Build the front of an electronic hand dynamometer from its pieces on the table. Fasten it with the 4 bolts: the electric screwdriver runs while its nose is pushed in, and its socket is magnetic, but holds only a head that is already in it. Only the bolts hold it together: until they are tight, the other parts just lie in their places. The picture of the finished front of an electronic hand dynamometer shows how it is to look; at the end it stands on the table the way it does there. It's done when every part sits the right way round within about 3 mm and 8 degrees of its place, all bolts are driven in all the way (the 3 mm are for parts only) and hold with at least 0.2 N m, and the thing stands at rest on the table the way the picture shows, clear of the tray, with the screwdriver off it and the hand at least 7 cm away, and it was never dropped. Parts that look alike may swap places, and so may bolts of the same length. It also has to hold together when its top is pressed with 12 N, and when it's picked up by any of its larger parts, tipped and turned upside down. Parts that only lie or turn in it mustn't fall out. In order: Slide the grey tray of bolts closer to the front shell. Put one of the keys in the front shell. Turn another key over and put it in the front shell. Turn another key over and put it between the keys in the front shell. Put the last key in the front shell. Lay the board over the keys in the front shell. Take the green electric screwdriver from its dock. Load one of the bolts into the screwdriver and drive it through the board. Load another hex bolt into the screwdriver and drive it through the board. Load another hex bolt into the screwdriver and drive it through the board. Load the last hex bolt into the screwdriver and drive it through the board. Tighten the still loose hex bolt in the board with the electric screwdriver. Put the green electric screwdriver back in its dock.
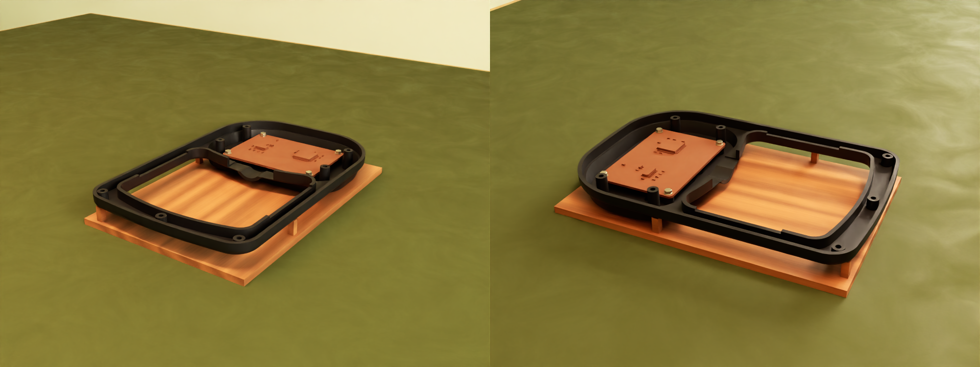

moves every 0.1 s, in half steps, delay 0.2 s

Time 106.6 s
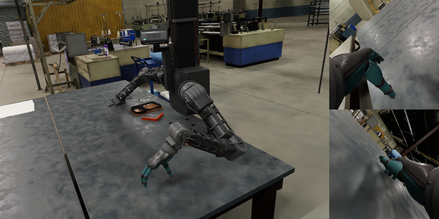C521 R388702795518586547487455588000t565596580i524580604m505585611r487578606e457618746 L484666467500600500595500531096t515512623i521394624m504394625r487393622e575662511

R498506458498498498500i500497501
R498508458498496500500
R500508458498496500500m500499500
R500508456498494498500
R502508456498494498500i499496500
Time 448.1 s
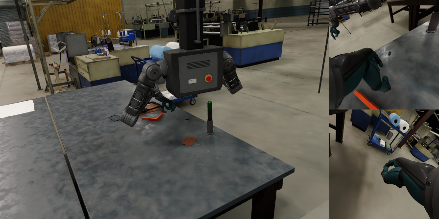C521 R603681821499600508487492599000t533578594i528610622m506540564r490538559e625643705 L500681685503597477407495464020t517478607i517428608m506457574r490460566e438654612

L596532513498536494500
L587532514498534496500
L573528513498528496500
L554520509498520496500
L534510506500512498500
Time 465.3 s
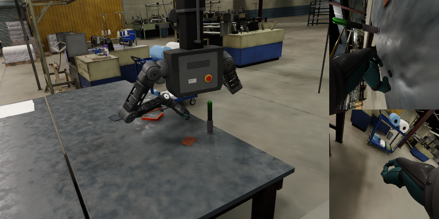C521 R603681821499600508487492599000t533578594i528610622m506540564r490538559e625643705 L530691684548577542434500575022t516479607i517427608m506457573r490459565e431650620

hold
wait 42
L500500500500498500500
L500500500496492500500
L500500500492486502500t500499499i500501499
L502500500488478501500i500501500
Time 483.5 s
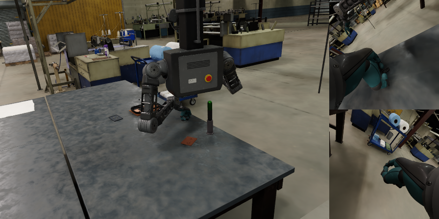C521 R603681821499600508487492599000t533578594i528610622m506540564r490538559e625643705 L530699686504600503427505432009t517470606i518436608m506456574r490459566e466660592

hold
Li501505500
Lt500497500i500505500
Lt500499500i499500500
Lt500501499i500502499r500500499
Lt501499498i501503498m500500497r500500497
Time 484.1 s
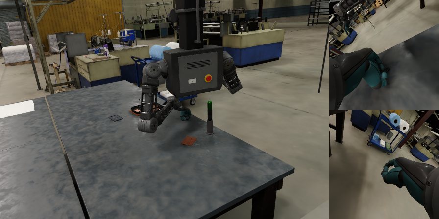C521 R603681821499600508487492599000t533578594i528610622m506540564r490538559e625643705 L530699686504600503427505432002t517466607i519442608m506456574r490459566e466660592

hold
Lt501497499i501504498m500500497r500500497
Lm500500497r500500497
Li500504499m500500497
Lm500500497r500500497
Lm500500497r500499498
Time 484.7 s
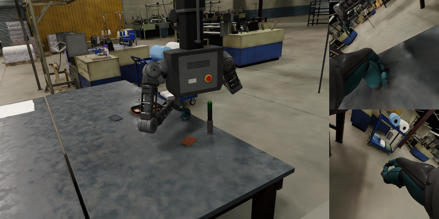C521 R603681821499600508487492599000t533578594i528610622m506540564r490538559e625643705 L530699686504600503427505432002t518466605i519443607m506456570r490459562e466660592

L500502500t500498499r500499498
Lr500499499
L500500500m500500499
L500498500
L500494500
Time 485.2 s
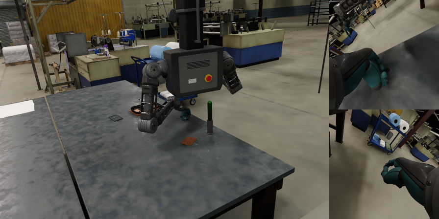C521 R603681821499600508487492599000t533578594i528610622m506540564r490538559e625643705 L530698686504600503427505432001t518465605i519443608m506456566r490458559e466660592

L500488500t500496499i501505498
L502480500m500500499r500499499
L500476500m500499498r500499498
L500480500t500495498
L500488500
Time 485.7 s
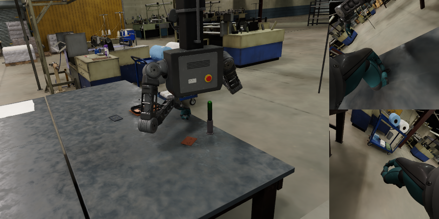C521 R603681821499600508487492599000t533578594i528610622m506540564r490538559e625643705 L531695686504600503427505432001t518466606i519444608m506456565r490458558e466660593

L500496500m500500499r500500499
hold
hold
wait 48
Lt499495498
hold
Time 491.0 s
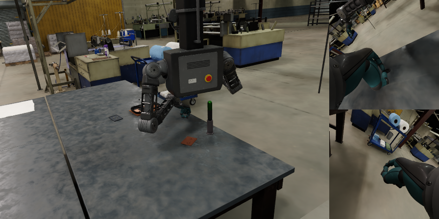C521 R603681821499600508487492599000t533578594i528610622m506540564r490538559e625643705 L530693686504600503427505432001t518466606i519444608m507455563r490457556e466660593

hold
hold
hold
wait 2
Lt501495497
hold
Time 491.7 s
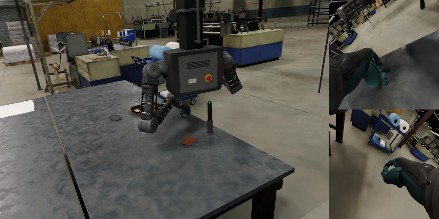C521 R603681821499600508487492599000t533578594i528610622m506540564r490538559e625643705 L530693686504600503427505432001t517466607i519444608m507455563r490457556e466660593

hold
hold
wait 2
Lt500495498
hold
hold
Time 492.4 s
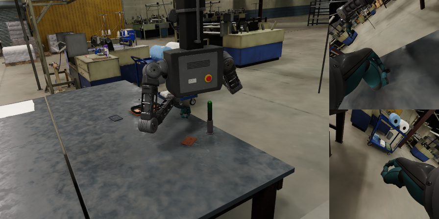C521 R603681821499600508487492599000t533578594i528610622m506540564r490538559e625643705 L530693686504600503427505432001t517465606i519444608m507455563r490457556e466660593

hold
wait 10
Lt501495497
hold
hold
hold
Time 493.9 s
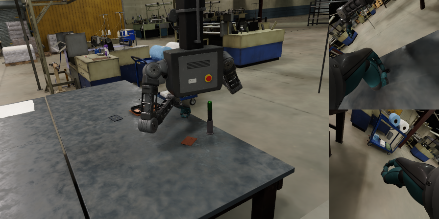C521 R603681821499600508487492599000t533578594i528610622m506540564r490538559e625643705 L530693686504600503427505432001t517465607i519444608m507455563r490457556e466660593

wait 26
Lt501495498
hold
hold
hold
hold
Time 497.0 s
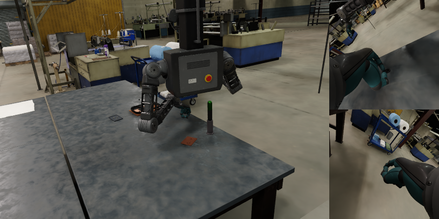C521 R603681821499600508487492599000t533578594i528610622m506540564r490538559e625643705 L530693686504600503427505432001t517466606i519444608m507455563r490457556e466660593

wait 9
L500498500
L500482500
L498460502
L475448511
L445446519
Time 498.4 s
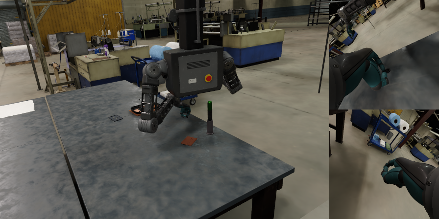C521 R603681821499600508487492599000t533578594i528610622m506540564r490538559e625643705 L530691686504600503427505432001t517466607i519444608m507455563r490457556e466660593

L419454526
L409460528500500500500e453494518
L405466530
L405466530
L405466530
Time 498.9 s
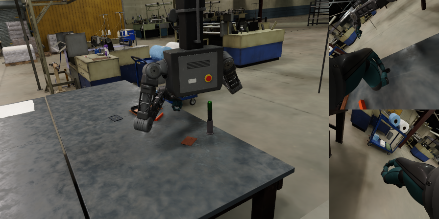C521 R603681821499600508486492599000t533578594i528610622m506540564r490538559e625642705 L513678692504600504427505432001t518465607i519444608m507455563r490457556e458660598

L404466532t500495497e457488522
L405466530
L407464528
L411468526
L417472522
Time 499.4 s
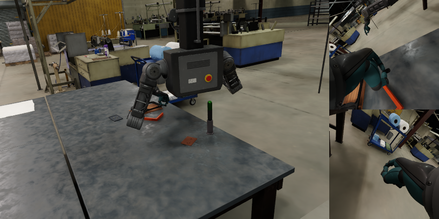C521 R603681821499600508486492599000t533578594i528610622m506540564r490538559e625642705 L491670699504600504427505432001t517465606i519444608m507455563r490457556e446657604

L435478517
L455484514e485496513
L476492509
hold
hold
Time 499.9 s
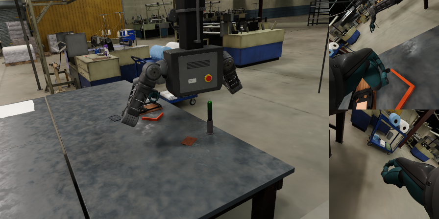C521 R603682821499600508486492599000t533578594i528610622m506540564r490538559e625642705 L471663705504600504427505432001t517465606i519444608m507455563r490457556e437653608

hold
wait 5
B500500493
B500500479
B500500462
B500500447
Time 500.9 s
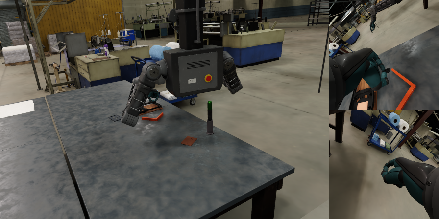C521 R606681820499600508488492599000t533578594i528610622m506540564r490538559e626642705 L471663706504600503426505432001t517465606i519444608m507455563r490457556e437653609

B500500436
B500500430
B500500430
B500500436
B500500446
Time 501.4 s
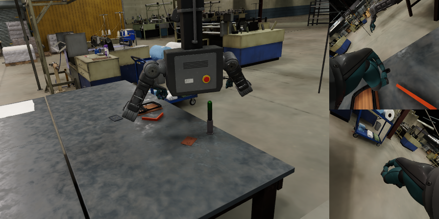C521 R645681802501600508509492599000t533578594i528610622m506540564r490538559e639642687 L490663719504600502414505450001t517465606i519444608m507455563r490457556e435653630

B500500459
B500500476
hold
hold
hold
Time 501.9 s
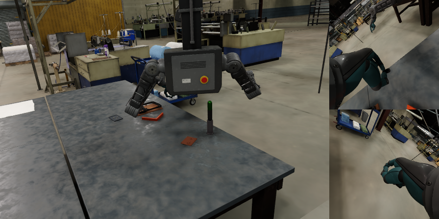C521 R671681784502600508524491597000t533578594i528610622m506540564r490538559e648643668 L504663725505600502407505463001t517465606i519444608m507455563r490457556e437653648

hold
Lt501495498
hold
hold
hold
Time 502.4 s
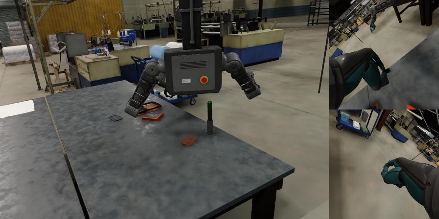C521 R670681784502600508524492597000t533578594i528610622m506540564r490538559e648642668 L504663725505600502407505463001t517465606i519444608m507455563r490457556e437653648

hold
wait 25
L506498500498500502500
L512496499498500504500e497496516
L522494497496498506500e495492526
L528494495494498508500e492490536
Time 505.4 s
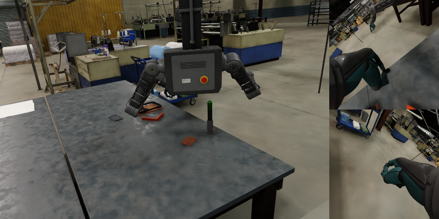C521 R670681784502600508524492597000t533578594i528610622m506540564r490538559e648642668 L505663725504600501407504463001t517465607i519444608m507455563r490457556e438653649

L532492494492498510500e494488548
L536490492489496514500e495484556
L539490490489494516500e499480564
L539490490487492515500e501476568
L537490488485490517500e505474572
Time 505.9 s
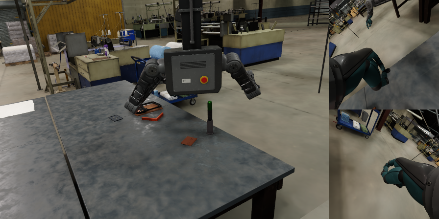C521 R670681784502600508524492597000t533578594i528610622m506540564r490538559e648642668 L512661723494600494408492460001t518465607i519444608m507455563r490457556e436650659

L533490486483486519500e508468576
L531492483479484521500e510464577
L527494483477480521500e512460575
L521496485475474523500e513456573
L515498485471468525500t500495497e511452569
